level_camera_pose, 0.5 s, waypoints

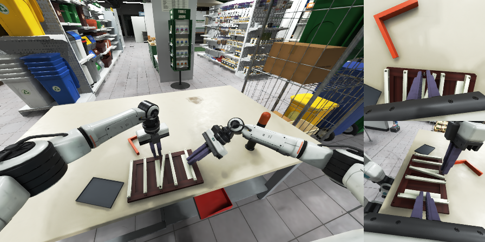R 40 499 337, -72 67 -18, -25 0 97, 8. L -123 503 378, 0 100 0, 89 0 46, 14. Base. Head -16 38. Camera 537, 0 61 79, 100 0 0
R510625334428567482475500597008 L469626344500600500589500546014 B500500500 E500500

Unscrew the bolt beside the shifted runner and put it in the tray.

R510626334428567482476500597009 L469626345500600500586500450014
